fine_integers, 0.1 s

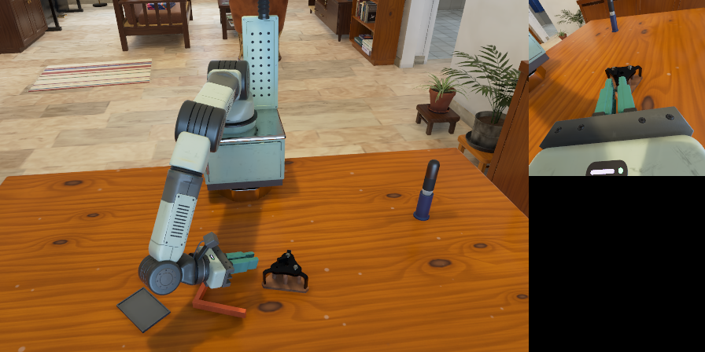R 478 -12 109, -39 87 -31, 91 41 0, 11. Camera 1198 -45 817, -83 8 -55, 10 99 -1
47788,-1172,10851,-10663,-16516,-7752,1052

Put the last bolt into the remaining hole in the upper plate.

47629,-500,10330,-10447,-16503,-8012,0
